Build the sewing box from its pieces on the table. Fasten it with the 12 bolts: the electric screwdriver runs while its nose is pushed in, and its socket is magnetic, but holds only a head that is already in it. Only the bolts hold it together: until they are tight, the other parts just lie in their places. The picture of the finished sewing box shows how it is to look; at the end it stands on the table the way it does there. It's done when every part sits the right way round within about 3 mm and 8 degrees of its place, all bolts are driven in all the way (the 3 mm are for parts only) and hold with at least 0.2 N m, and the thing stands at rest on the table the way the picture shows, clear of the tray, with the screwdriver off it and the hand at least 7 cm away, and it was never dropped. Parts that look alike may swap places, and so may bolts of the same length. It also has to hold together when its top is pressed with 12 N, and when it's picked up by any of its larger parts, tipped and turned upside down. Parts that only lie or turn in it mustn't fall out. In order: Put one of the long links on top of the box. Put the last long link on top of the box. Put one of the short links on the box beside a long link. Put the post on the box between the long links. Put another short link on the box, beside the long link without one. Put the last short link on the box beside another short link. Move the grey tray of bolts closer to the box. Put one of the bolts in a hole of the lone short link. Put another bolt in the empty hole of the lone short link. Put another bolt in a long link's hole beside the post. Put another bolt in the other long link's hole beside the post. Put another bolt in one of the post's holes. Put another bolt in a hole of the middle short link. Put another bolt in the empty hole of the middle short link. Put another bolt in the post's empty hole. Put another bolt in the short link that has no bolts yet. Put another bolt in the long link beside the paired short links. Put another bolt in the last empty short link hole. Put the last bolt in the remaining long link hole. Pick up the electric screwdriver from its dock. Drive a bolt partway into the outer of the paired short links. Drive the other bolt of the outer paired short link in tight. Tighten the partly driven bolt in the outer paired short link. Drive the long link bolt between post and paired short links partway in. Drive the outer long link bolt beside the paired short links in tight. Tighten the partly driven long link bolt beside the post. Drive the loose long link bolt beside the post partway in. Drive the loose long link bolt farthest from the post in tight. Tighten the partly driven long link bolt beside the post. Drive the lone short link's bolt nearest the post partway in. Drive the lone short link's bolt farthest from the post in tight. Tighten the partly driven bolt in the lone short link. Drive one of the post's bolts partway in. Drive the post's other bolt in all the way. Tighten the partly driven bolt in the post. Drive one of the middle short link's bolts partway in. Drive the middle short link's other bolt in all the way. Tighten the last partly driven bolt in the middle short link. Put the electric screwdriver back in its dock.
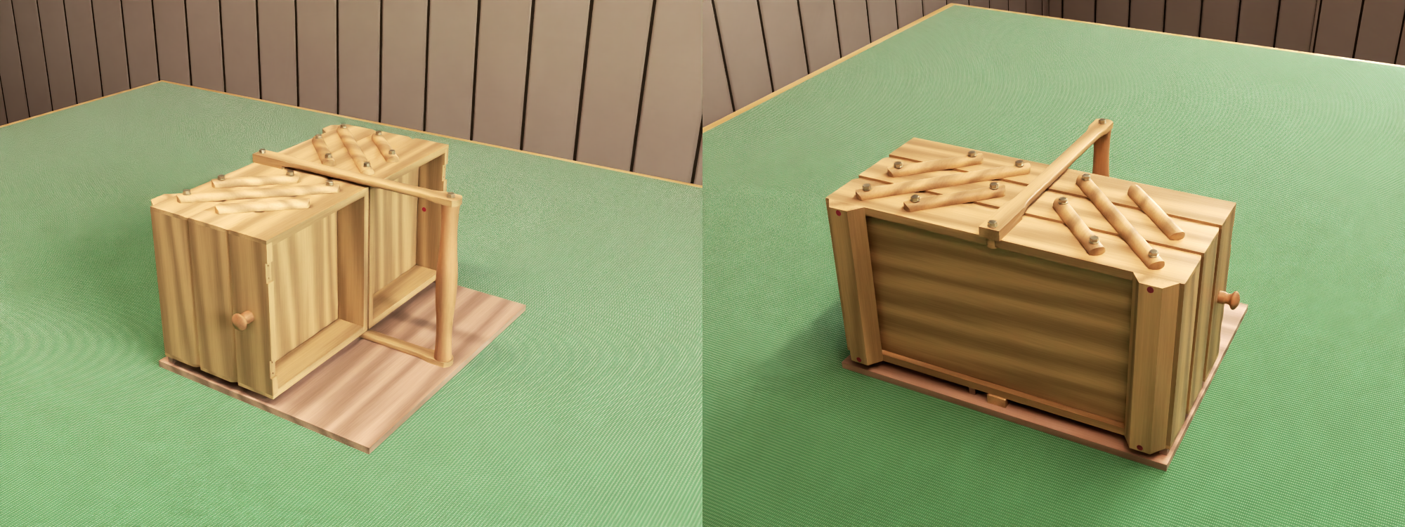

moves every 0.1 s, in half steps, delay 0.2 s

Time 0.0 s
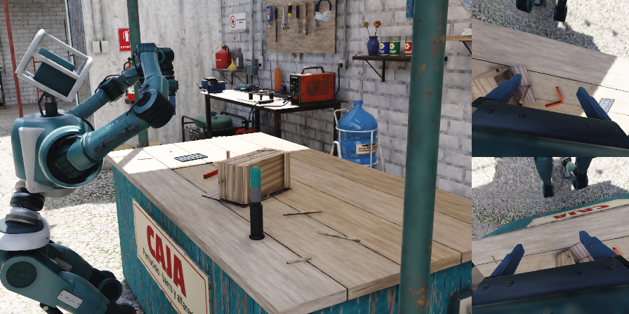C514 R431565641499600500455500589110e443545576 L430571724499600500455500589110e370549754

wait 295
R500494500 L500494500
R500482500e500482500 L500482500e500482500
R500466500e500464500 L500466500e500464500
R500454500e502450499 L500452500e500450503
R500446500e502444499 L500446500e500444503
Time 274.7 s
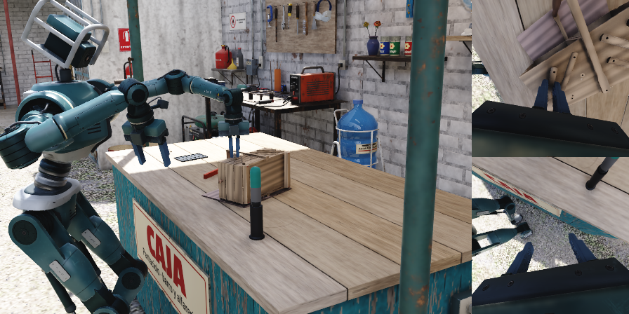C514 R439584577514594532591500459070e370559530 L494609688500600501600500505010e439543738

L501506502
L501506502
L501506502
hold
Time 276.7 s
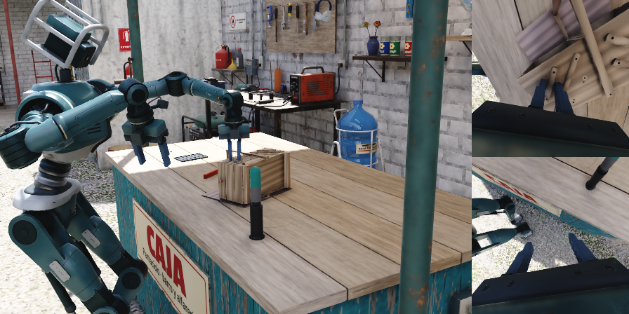C514 R439584577514594532591500459070e370559530 L494611688500600501600500505018e439544738

L500468494500500500517
L501466492
L501468492501500502509
L501474492
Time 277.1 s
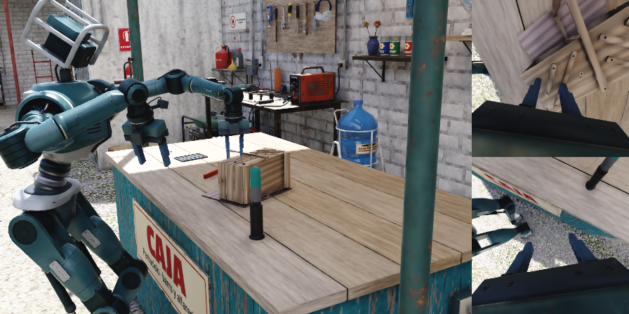C514 R439584577514594532591500459070e370559530 L494605687500600501600500505038e439541738

L499478493
L499486496
hold
hold
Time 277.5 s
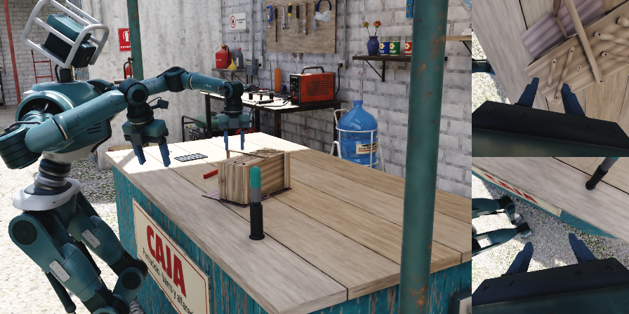C514 R439584577514594532591500459070e370559530 L494600686499600501600501505045e439539736

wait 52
L498500504
L493502514
L489504530499498498505
L481504557
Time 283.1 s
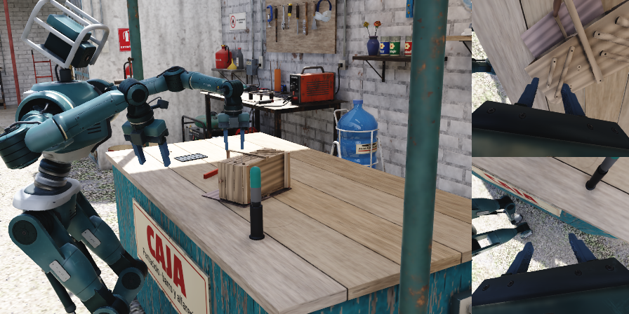C514 R439584577514594532591500459070e370559530 L494600686499600501600501505045e438539737

L471504579500498500500
L462504594
L458506598501498502500
L458508601
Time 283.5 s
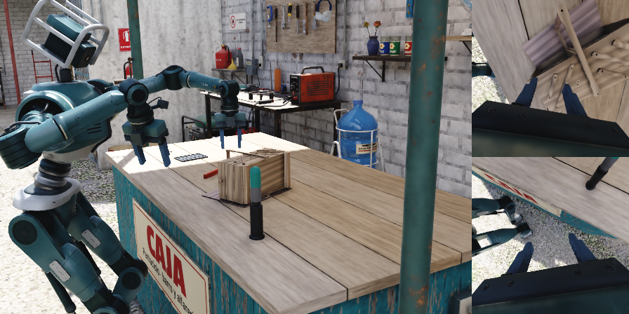C514 R439584577514594532591500459070e370559530 L489601699500600501600500506050e433538753

L459508599500496500503e445500580
L461508601
L462504602
L462504602501498502500
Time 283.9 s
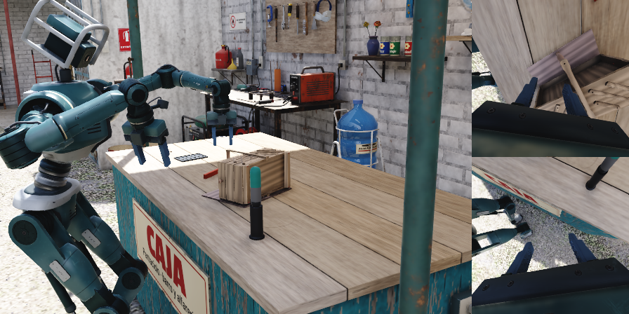C514 R439584577514594532591500459070e370559530 L481603720500600501600500508053e421539770

L462502602501496502504
L459502605
L459500605500498500500
L459500602500496500500e429518546
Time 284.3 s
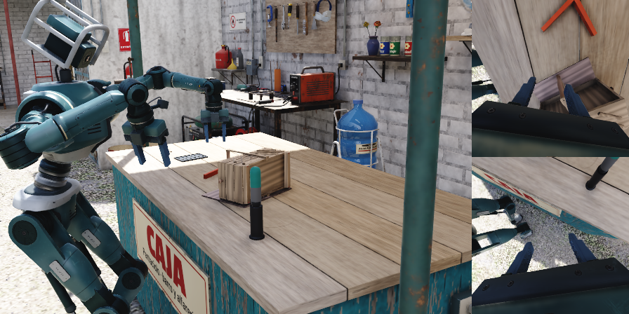C514 R439584577514594532591500459070e370559530 L473603742500600501600500510057e407543784

L461498601501496502504
L462498602
L462500602500498500500
L462498602500498500500
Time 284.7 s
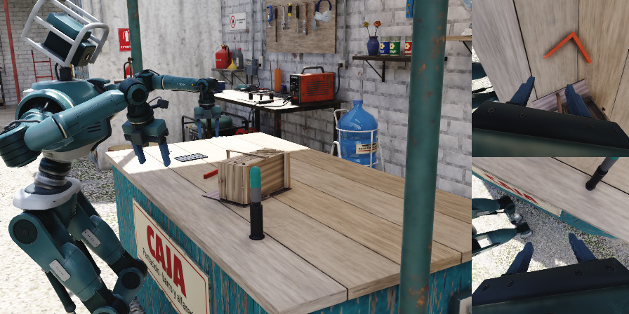C514 R439584577514594532591500459070e370558530 L464603763500600501599500512061e393547793

L461502601500496500504
L462510599
L462522599501498502500
L462532599501498502500
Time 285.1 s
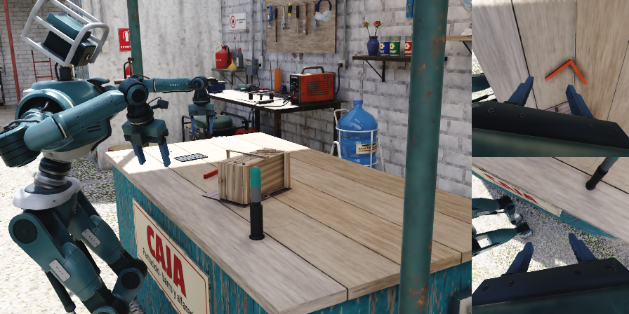C514 R439584577514594532591500459070e370558530 L456603785500600500599500514065e381553797

L464538598501498502504
L465544594502496499500e471522504
L467550590
L467554590
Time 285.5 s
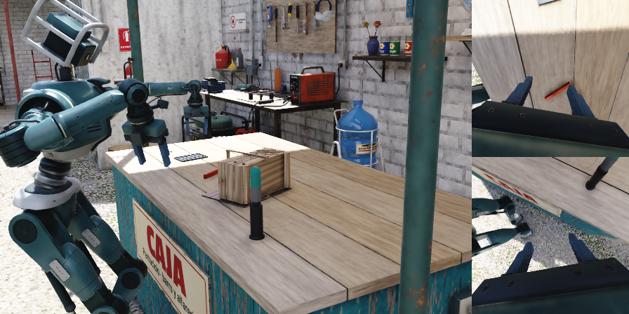C514 R439584577514594532591500459070e370558530 L449610805499600500599501515069e374557798

L467554590501498502504
L467556590
L468554589502498499500
L469552583502498499500
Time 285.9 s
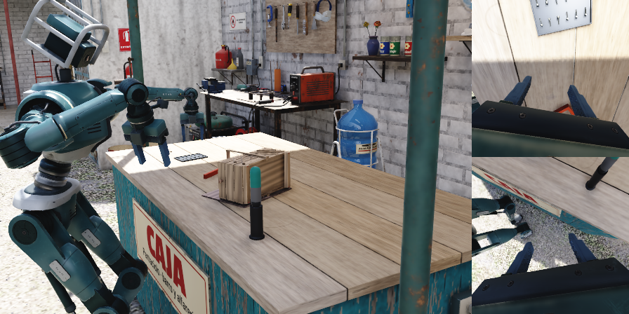C514 R439584577514594532591500459070e370559530 L442622824499600500599501517073e373558798

L471544570
L481530548502498499500
L491518529502498499505
L498508513
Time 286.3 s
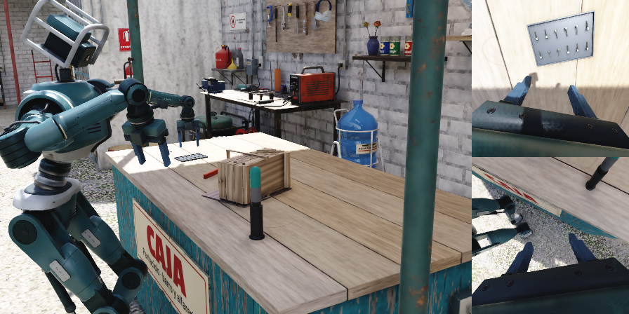C514 R439584577514594532591500459070e370559530 L436632841499600501598501518073e378558797

hold
L500500500500500500497
hold
hold
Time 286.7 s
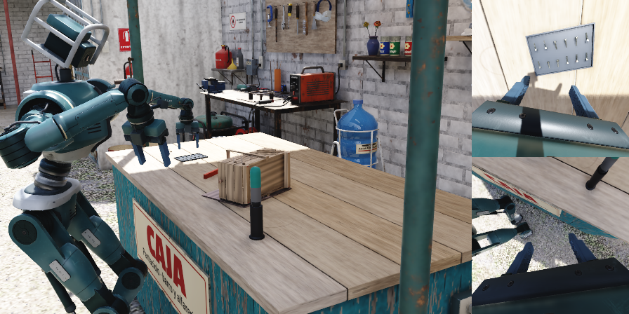C514 R439584577514594532591500459070e370559530 L435633843500600501598500519078e379558797

hold
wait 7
B499502500
B497505500
B494510500
